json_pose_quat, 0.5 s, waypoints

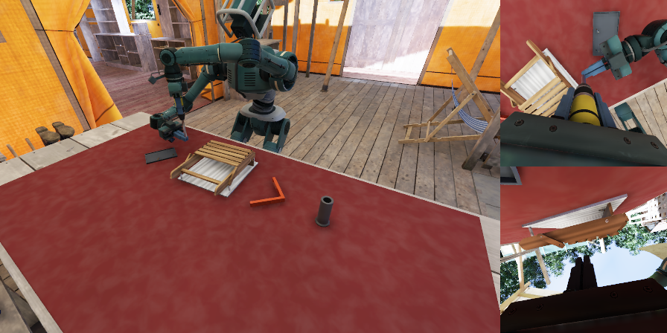R 490 -67 108, 1 99 -16, -100 1 0, 2. L 490 -56 251, 0 -1 -100, -70 -71 1, 34. Base. Camera 1087 734 598, -67 -48 -57, -57 82 -2
{"right": {"position": [0.490, -0.067, 0.108], "rotation": [0.460, -0.536, 0.543, 0.454], "gripper": 0.002}, "left": {"position": [0.490, -0.056, 0.251], "rotation": [0.005, 0.925, -0.380, 0.004], "gripper": 0.034}, "base": [0.000, 0.000, 0.000]}

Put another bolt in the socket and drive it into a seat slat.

{"right": {"position": [0.490, -0.068, 0.108], "rotation": [0.460, -0.537, 0.543, 0.453], "gripper": 0.010}, "left": {"position": [0.490, -0.056, 0.253], "rotation": [0.005, 0.925, -0.380, 0.005], "gripper": 0.000}}
